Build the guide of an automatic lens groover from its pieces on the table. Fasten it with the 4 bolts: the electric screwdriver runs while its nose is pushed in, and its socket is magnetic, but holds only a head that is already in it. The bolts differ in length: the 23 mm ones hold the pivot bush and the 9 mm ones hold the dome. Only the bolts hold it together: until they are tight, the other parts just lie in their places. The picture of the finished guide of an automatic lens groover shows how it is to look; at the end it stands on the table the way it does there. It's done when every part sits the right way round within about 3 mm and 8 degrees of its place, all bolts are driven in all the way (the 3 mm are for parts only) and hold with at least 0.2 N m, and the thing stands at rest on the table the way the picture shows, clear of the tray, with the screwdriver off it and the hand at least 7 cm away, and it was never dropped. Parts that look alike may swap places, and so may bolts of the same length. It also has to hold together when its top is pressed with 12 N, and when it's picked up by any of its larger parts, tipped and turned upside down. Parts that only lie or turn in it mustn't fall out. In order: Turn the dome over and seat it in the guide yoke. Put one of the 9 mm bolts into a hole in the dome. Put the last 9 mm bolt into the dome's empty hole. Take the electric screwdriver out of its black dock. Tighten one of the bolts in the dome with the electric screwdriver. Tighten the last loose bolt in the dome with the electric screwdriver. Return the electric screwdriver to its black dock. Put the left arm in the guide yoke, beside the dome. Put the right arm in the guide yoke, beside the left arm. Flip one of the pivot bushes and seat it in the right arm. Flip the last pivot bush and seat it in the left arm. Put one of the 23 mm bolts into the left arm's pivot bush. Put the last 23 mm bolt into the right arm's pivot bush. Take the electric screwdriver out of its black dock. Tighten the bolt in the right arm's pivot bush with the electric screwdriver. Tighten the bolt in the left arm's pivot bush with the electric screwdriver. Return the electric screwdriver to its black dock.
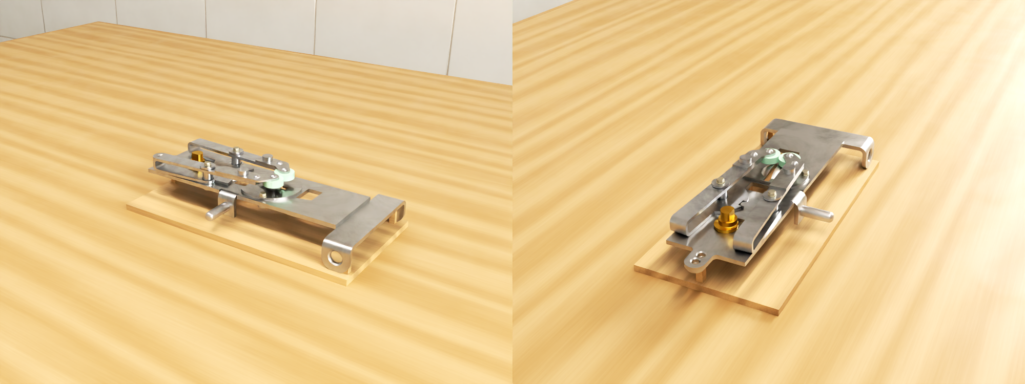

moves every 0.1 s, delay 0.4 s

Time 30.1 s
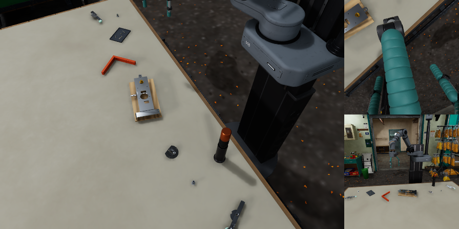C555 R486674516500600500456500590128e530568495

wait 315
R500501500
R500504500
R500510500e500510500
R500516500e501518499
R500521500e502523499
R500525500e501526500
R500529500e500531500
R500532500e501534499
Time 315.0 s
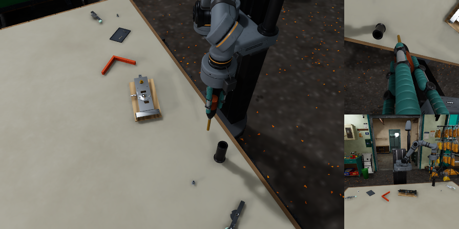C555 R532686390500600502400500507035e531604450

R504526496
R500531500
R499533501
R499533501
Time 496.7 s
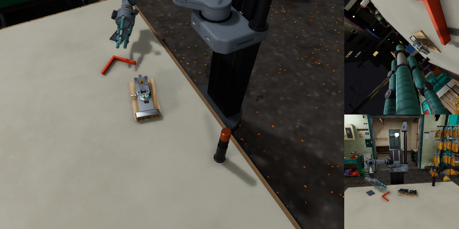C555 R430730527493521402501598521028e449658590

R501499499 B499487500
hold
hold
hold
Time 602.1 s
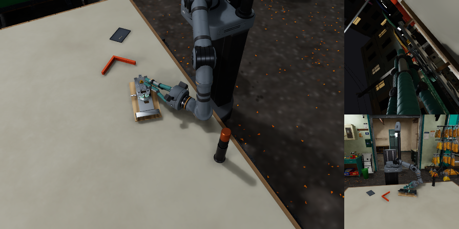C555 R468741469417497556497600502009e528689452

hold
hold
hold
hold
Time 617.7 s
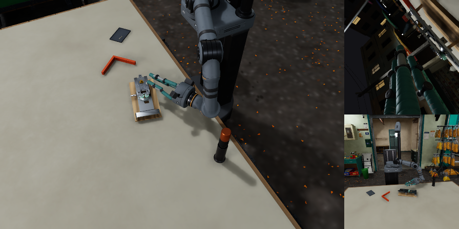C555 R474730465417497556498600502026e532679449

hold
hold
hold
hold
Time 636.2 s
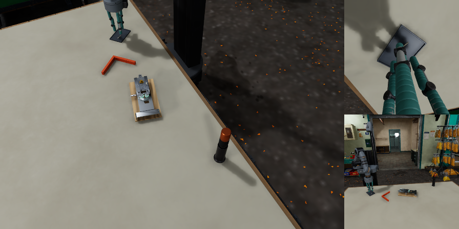C555 R421745575500600501443501418035e430618599

hold
hold
hold
hold
hold
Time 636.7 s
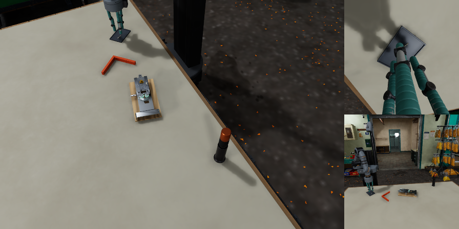C555 R421745575500600500444500417035e430618599

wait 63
R500501500500501500497
R500502500502501499507
R501504500504502497490
R501507500506503495491
R501510501507503495487
R501511501507503495500
R502511501506503496500
R501510500504502497500
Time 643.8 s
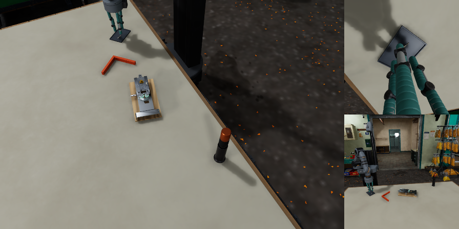C555 R421746575502600503442504418030e430620598

R500508500
R500506500
R500504500500500500503
hold
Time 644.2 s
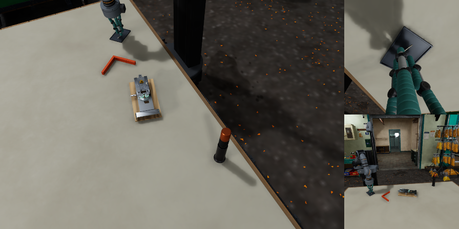C555 R422750575509599512440515422017e426626592

hold
R500500500500500500495
hold
hold
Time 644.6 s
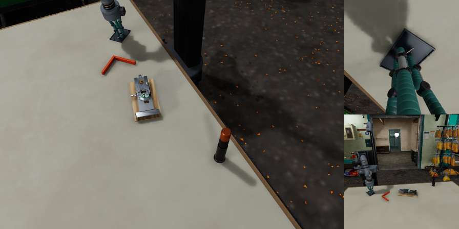C555 R422753575511598515439519423017e425629590

hold
hold
hold
hold
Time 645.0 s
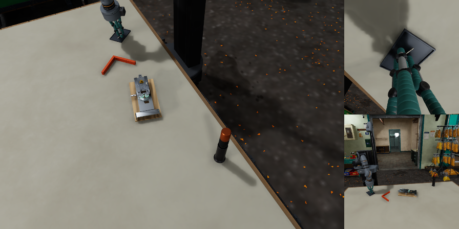C555 R422754575511598515439519423015e425629589

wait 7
R500502500
R500504500
R500504500
R500500500
hold
hold
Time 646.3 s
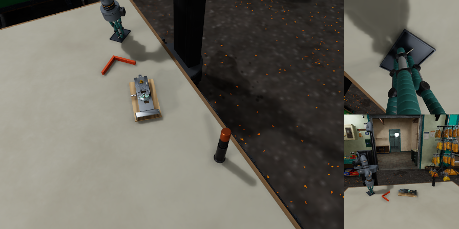C555 R422754575511598515439519423015e425629589

hold
hold
hold
hold
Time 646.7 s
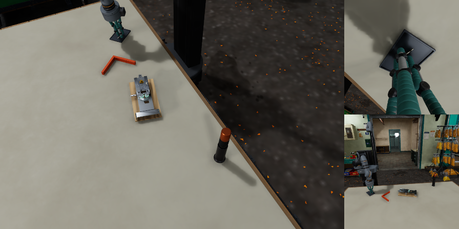C555 R422754575511598515439519423015e425629589

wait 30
R500501500500500500485
hold
hold
hold
hold
hold
hold
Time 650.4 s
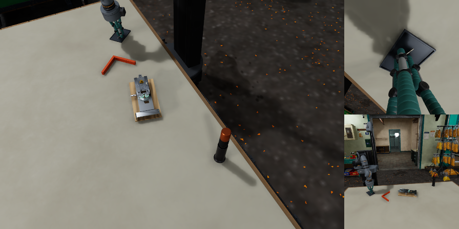C555 R422754575511598515439519423010e425629589

hold
hold
hold
hold
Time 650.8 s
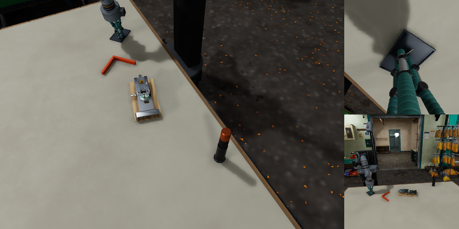C555 R422754575511598515439519423009e425629589

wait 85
R500500500
R500496500
R500491500
R500482500
R500474500
R500467500
R500463500
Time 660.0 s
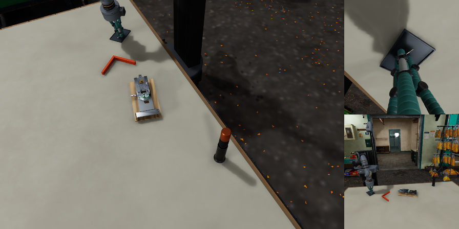C555 R422753575511598515439519423009e425629589

R500469500
R501479500
R500490500
hold
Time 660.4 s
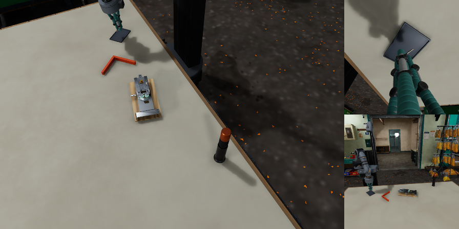C555 R422743575511598514439518423009e427621595

hold
hold
hold
hold
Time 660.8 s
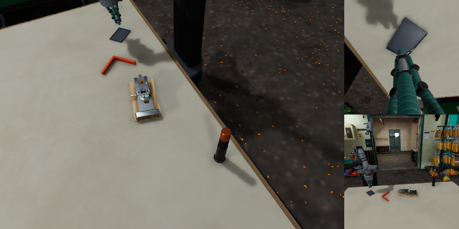C555 R422733575511598515439518423009e429615599

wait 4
B500503500
B500509500
B500517500
B500524500
B500531500
B500538500
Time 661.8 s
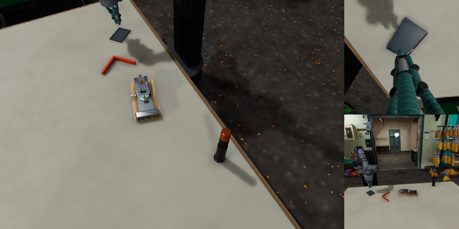C555 R422733575511598515439519423009e429615599

B500544500
B500550500
B500555500
B500560500
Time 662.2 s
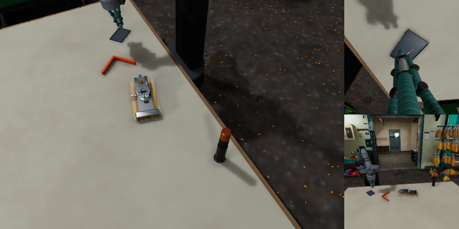C555 R427733566511598515439519423009e434615590

B500563500
B500566500
B500569500
B499571500
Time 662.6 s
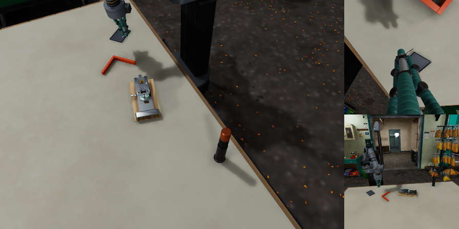C555 R436733547511598515439519423009e443615571

B499571500
B501571499
B501570499
B499569500
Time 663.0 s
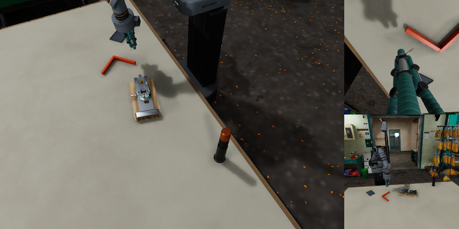C555 R449733521511598515439519423009e456615545

B499567500
B500564500
B500559500
B500555500
